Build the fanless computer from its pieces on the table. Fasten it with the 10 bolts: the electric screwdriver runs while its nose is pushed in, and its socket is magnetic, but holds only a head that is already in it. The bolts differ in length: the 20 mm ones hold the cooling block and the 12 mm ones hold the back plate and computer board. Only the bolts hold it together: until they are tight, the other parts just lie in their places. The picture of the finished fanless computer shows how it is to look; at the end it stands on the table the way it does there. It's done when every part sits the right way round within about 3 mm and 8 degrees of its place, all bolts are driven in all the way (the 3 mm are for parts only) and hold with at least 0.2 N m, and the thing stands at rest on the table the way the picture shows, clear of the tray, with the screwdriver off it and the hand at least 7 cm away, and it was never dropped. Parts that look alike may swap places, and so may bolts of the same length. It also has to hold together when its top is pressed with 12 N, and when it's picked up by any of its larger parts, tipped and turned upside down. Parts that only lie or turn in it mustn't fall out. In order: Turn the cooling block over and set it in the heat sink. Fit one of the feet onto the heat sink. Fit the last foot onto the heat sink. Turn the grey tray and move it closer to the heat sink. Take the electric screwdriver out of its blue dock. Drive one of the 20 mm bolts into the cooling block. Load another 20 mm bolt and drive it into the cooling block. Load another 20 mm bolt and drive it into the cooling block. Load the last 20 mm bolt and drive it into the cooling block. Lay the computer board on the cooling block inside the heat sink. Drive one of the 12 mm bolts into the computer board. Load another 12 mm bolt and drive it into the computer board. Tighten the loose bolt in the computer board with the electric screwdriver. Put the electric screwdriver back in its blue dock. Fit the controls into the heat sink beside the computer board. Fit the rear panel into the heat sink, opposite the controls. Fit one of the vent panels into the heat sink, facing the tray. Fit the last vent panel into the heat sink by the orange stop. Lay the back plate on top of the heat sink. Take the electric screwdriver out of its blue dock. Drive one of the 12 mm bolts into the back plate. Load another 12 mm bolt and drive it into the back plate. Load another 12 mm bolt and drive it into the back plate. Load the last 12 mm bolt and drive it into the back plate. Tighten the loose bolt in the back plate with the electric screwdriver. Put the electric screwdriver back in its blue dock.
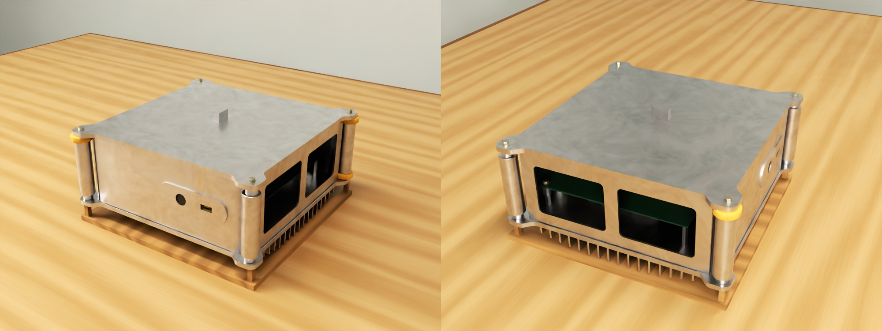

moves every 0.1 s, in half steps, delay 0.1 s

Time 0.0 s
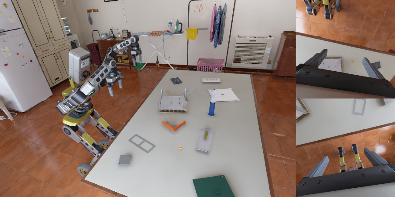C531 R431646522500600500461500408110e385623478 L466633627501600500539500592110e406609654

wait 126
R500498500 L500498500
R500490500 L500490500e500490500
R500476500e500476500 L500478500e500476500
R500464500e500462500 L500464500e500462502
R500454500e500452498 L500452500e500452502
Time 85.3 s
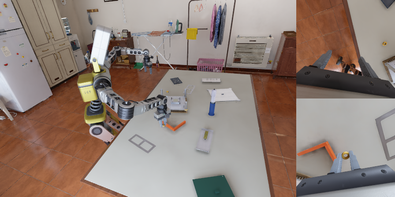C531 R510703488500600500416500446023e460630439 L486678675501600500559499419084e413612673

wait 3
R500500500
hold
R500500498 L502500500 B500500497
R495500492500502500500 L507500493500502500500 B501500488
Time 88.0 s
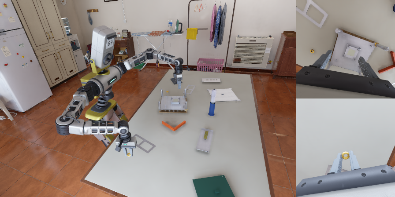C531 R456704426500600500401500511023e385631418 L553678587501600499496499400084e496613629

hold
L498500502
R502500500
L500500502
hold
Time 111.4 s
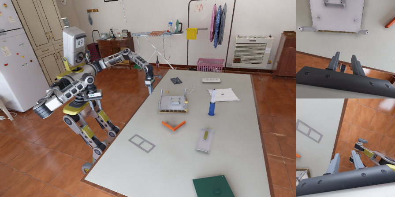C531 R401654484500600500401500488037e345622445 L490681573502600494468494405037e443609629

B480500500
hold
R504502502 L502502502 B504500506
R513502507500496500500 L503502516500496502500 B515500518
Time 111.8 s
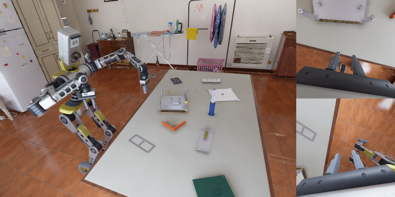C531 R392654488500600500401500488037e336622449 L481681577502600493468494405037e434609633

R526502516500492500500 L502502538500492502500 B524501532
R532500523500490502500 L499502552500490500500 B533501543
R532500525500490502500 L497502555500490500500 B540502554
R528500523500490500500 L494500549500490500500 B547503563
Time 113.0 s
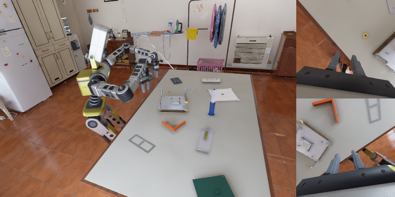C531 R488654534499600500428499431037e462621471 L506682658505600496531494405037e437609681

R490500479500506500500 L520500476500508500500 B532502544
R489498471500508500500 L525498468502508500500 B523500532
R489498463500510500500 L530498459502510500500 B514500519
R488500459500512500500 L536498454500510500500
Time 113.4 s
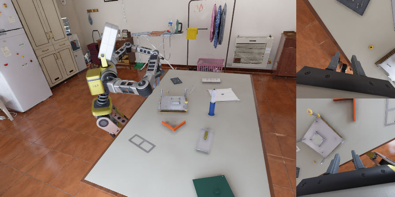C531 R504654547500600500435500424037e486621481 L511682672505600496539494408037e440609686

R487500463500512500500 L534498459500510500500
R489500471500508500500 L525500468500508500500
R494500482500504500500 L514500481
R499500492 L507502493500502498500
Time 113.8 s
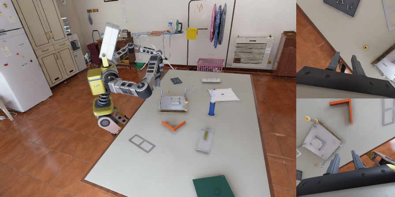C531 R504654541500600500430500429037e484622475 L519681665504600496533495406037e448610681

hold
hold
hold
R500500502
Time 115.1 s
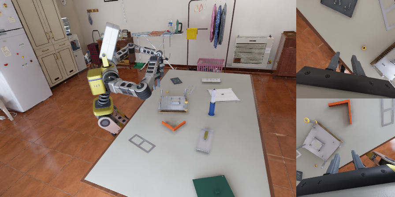C531 R504654540500600500429500429037e483622475 L520682665505600496533494406037e448610681

L513508493505536491500
L519512490507552487500
L521514488511564485500
L523514486514568483500
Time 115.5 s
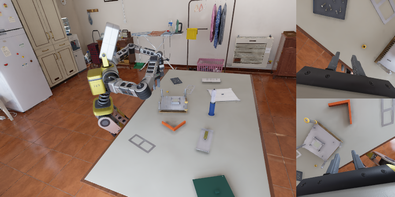C531 R504654540500600500429500429037e483622475 L523683663510599498508497400037e449611681

L523514486519570484500
L525514486521570484500
L525512484521570484500
L523512486523568486500e506502495
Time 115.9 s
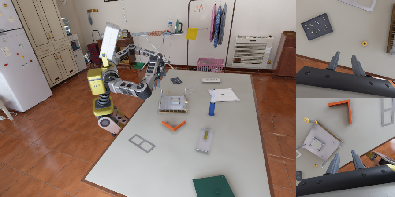C531 R504654540500600500429500429037e483622475 L528686660522597502458511410037e449614681

L523512486525568488500
L525512486527568487500
L525514486529566487505
L525514486531566487500
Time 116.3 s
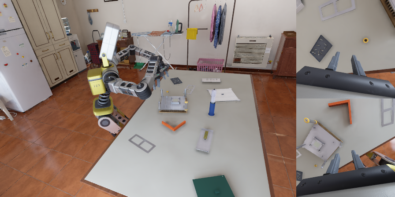C531 R504654540500600500429500429037e483622475 L533689657534594505422531446037e451615680

L523512484535566489497
L523512484537564489500
L525514484537562491500e513498485
L525514486539562490500
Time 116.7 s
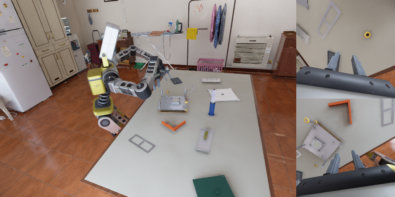C531 R504654540500600500429500429037e483622475 L538692654545589509411545499039e453616678

L525512486541560490500e511516491
L523514484543560492500
L523512484543558492500e513516487
L523512484545556492500e511518487
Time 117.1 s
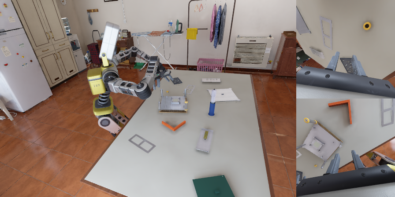C531 R504654540500600500429500429037e483622474 L543695651555582512426543551039e456618675

L523512484548554494500e511522487
L523512484552554493500e513522487
L521522486548548494504e513528487
L517542488540538496500
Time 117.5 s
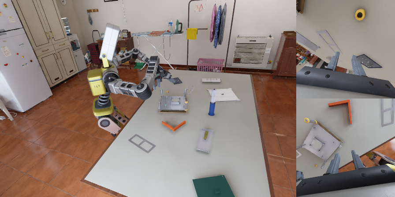C531 R504654540500600500429500429037e484623475 L548698647565574515457520588039e458622672

L513554493528526497500
L507550493514514499497
L502538498
L500520500
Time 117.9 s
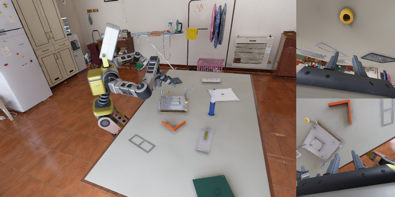C531 R504654540500600500429500429037e483623475 L551708645570570516477500597040e461629668

hold
L500500500500500500500
hold
hold
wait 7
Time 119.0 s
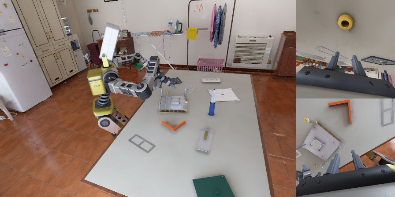C531 R504654540500600500429500429037e483623475 L551710645570570516477500597040e462631667

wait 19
L494500499499500506500
L483500494496500516500e498494504
L471502487493500533500e496498504
Re500498498 L456506480491498551500e502502498
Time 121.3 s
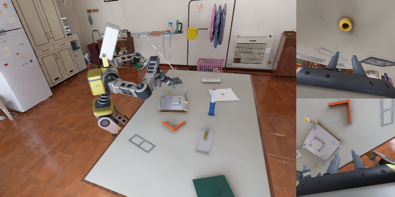C531 R504654540500600500429500429037e483622475 L549710644563576515477500597040e462630667

L447506475488500563500
L441506469484502570500
L443500471484500566500
L449512475487500555500
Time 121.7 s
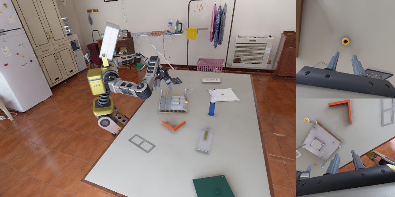C531 R504654540500600500429500429037e483622475 L537711639522597506478499597040e463631664

L464522481490502539500
L483532490
L494530499
L500520500
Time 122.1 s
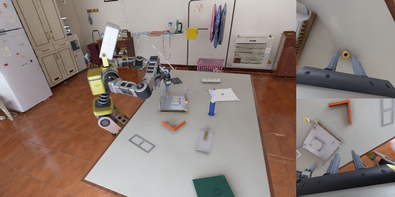C531 R504654540500600500429500429037e483622475 L531715635500600499479501598040e466637656

L502510500
L500508500
hold
hold
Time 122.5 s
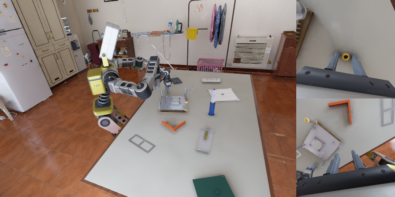C531 R504654540500600500429500429037e483622475 L531719635500600499478500598040e467639655

L500502500500500500470
hold
hold
hold
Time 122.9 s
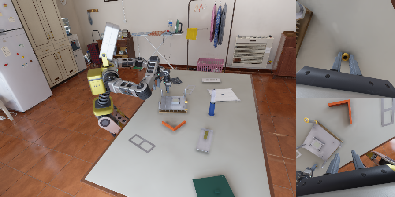C531 R504654540500600500429500429037e483622475 L531719635500600500478500598023e466639656

hold
L500500498
L500494498
L500484500
L500472502
L502466502
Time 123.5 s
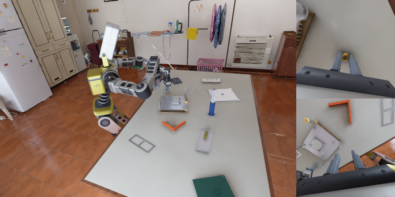C531 R504654540500600500429500429037e483622475 L531717635500600500479500598023e466638656

L502468502
L500476500500500502500
L500484500
hold
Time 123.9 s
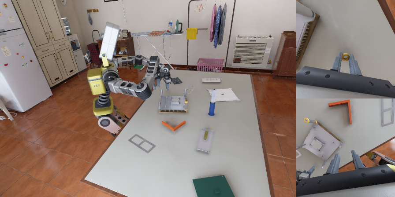C531 R504654540500600500429500429037e483622475 L531710635499600500478500598023e466634658

L498498500
hold
hold
hold
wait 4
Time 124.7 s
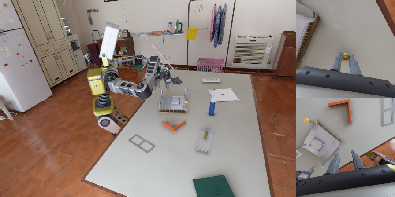C531 R504654540500600500429500429037e483622475 L531710635499600500478500598023e466634658

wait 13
R500500500500500500504
R501502506507500505500 L500482496498498498500
R503506516517502514500 L499452490494498497500
R503510528533502527500 L494428474485496491500
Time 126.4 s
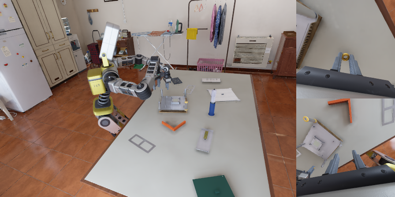C531 R504654541497600504429500429041e483623475 L531707635500600498478502597023e466633658

R502514540546502538500 L484420457475492486500
R504514548552504545500 L475416446466490481500
R507514550555504549505 L472414438462490479500
R507512550557504549500 L472412436460490482500
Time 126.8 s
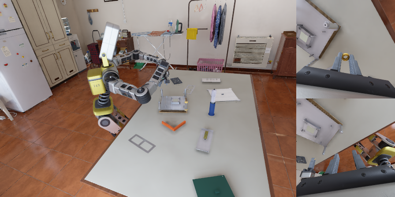C531 R505657550469588536427502432041e482629473 L527690625513597480474523594023e460625670

R508510545557504549500 L472410436458490482500e456480550
R510508543555504551500 L468412433454490480500
R510506543555502551500 L463418425450488477500
R510506541553502549500 L460432417445486475500
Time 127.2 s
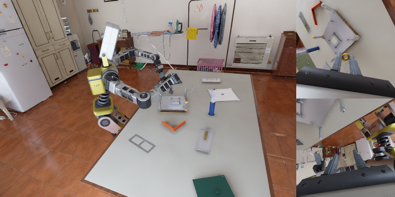C531 R507659560444549567424502435046e483639475 L520671611529583453472555579023e450620681

R511504537550502546500e509556535 L460446413439486472500
R511504527537502535500 L463462421443488473500
R505502516522502518500 L468480439456490480500
R503498508511500509500 L473492448464492483500
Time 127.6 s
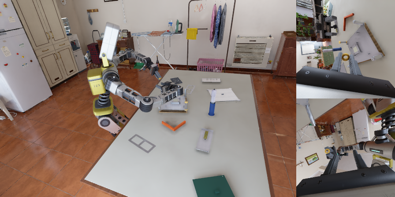C531 R509660566436510576423500436046e485651482 L513661596547555431479583551023e442625689

R503498506507500507500 L475496452466492483500e490598501
R500500504507500505500 L476498454466492483500
R500500502 L476502458466492483500
R500500500 L476502458464490483500
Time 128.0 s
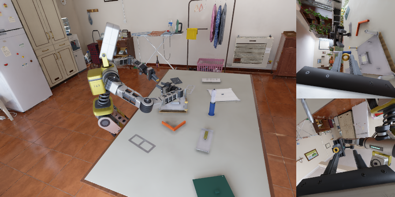C531 R509660567436500577423500436046e485654484 L507660584558526423489596524023e439643689

L478504462466490485500
L483504469475492486500
R496500504 L488504479483496490500
R486500517 L495504490491498495500
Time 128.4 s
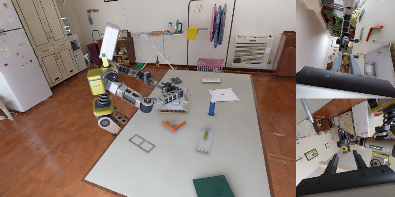C531 R509660568436500577423501436046e485654484 L503660576564503423498600503023e431672680

R477500528
R473500533
R473500533
R477500528
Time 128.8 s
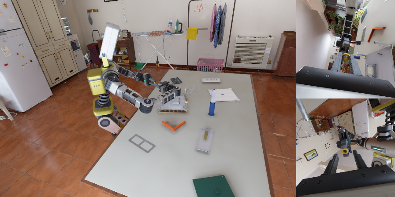C531 R504660573436500577423501436046e485655484 L503661576565501424500600501023e429676677

R482500520
R491500509
R498500502500500502464
hold
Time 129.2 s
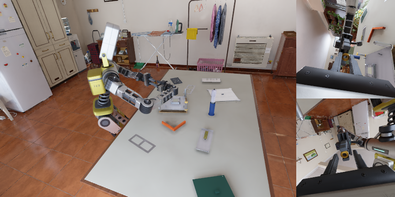C531 R501660577436500577423500436043e484656485 L503661576564501424500600501023e429676677

R500500500500500500500
hold
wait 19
L502500500500498500515
hold
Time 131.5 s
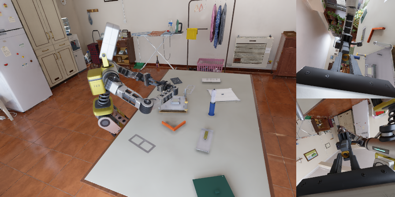C531 R501660577436500577423500436023e484656485 L502661576564501423500600501023e429676677

hold
hold
L498500502
L495500507e490502503
L491498511e484504505
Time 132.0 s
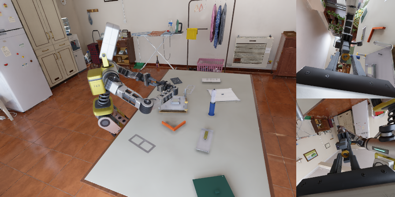C531 R501660577436500577423500436023e484656485 L502661576565501424500600501038e429677677

L485498515e479506508
R502504504494500499500 L480500522e469504513
R505512516479500494500 L475498528e462500520
R509524529461502488500 L469498535e456494526
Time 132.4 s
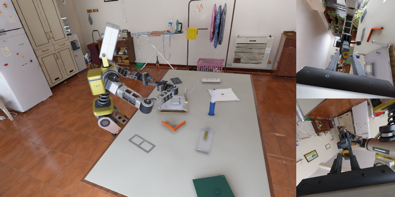C531 R502660578436503577423499436023e485656485 L499660580565501424499600501038e424678679

R514536541442506483500 L466500541500500502500e449490531
R519540548432510478500 L463498554505500512500e450466547
R523540550427514475500 L459498572514500525500
R524538546427518475500 L464498586524498540500
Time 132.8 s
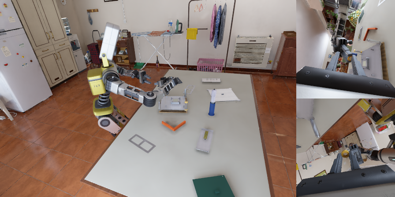C531 R505668587443544569419483444023e491647490 L491660590564507424493600504038e414674686

R524538542431522474500e532426561 L476496589529494552500
R524536540435524472500 L484496588534492559500e492384543
R526536542437526468500 L482494588538490563500
R526536542437528466500 L476494591540486565500
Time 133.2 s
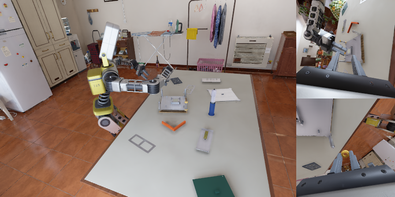C531 R510676596465583544408478469023e498632504 L485660609557547433456587523038e408647700

R524530540441528465500 L477490597542482564500
R521526534449526467500e496446609 L477490599544478562500
R516516523463520473500 L477490597546476558500
R511508513480514482500 L477490597547476556500
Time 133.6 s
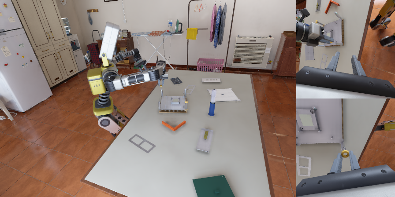C531 R515682604493599510400494494023e500620527 L480657630533586460420548535038e414636701

R505506506491506493500 L478488592547476552500
L484484582544476542500e545454486
L487486559535482529500e525454490
Re498504498 L491492537522488518500e512464495
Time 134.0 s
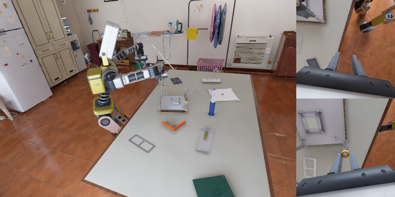C531 R516683605499600503400499498023e499617534 L475654648505600493405507529038e424628699

L496500518511494509500
hold
hold
hold
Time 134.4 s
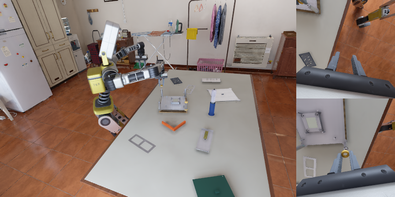C531 R516683605499600504400499498023e499617534 L474653651499600500403499526038e426623698

hold
hold
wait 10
R498512500
R496528502
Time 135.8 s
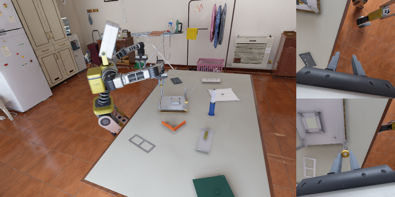C531 R516683605499600504400499498023e499617534 L474654651499600500403499526038e426623698

R496536502
R500532502
R500524500
R500514500
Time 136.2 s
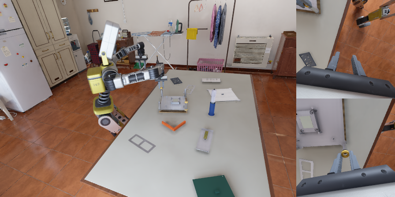C531 R515690606499600504400499498023e499621535 L474654651499600500403499526038e426623698

R500506500
R502504498
R500504498
hold
R500506498
R500508500
hold
R500510500
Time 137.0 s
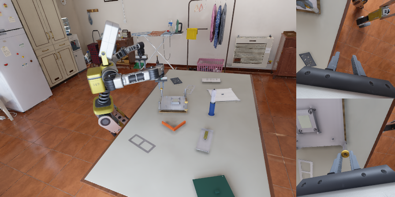C531 R515691606499600504400499498023e499622535 L474653651499600500403499526038e426623698

R500510498
R500510496
hold
hold
R500510498
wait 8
R500508498
R500504498
R500498498
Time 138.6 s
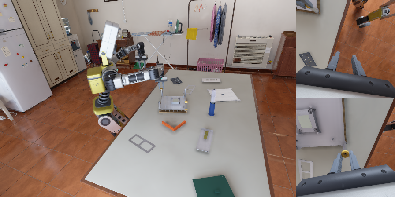C531 R515691606499600504400499498023e499622535 L474654651499600500403499526038e426623698

R500494498
hold
hold
R502502502
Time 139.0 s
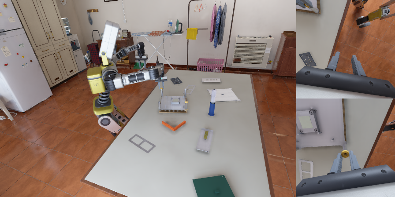C531 R515691605499600504400499498023e499621535 L474654651499600500403499526038e426623698

hold
R500504502
R500504500
R500504498
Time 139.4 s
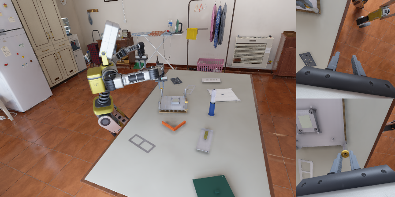C531 R515691606499600504400499498023e499621535 L474653651499600500403499526038e426623698

R500504498
R500504500
hold
R500506500
R500506498
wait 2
